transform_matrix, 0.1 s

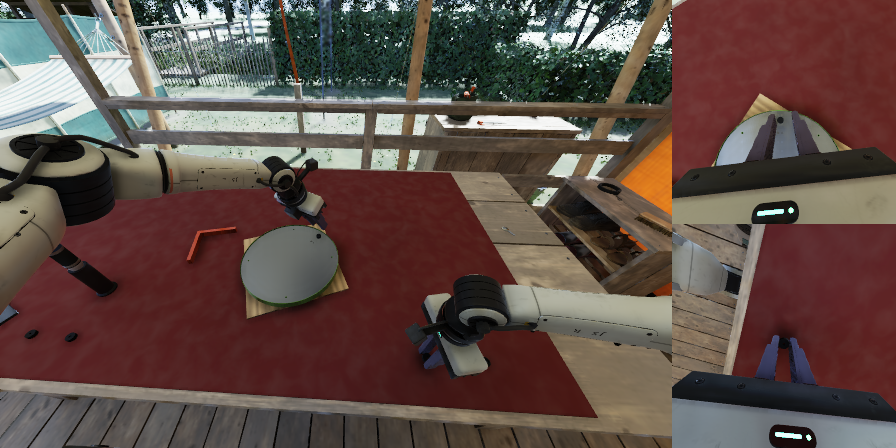R 329 -183 28, 0 0 -100, 98 22 0, 19. L 659 111 105, 38 -24 -89, -46 -89 4, 29. Base. Camera 152 7 591, 72 7 -69, 9 -100 0
right matrix: -0.217 0.976 0.005 0.329 0.976 0.217 -0.001 -0.183 -0.002 0.004 -1.000 0.028; gripper: 0.019
left matrix: 0.805 -0.456 0.380 0.659 -0.391 -0.889 -0.237 0.111 0.445 0.042 -0.894 0.105; gripper: 0.029
base: 0.000 0.000 0.000

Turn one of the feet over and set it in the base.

right matrix: -0.203 0.979 -0.010 0.332 0.973 0.203 0.113 -0.172 0.113 0.013 -0.994 0.058; gripper: 0.014
left matrix: 0.759 -0.610 0.226 0.620 -0.502 -0.770 -0.394 0.103 0.414 0.186 -0.891 0.113
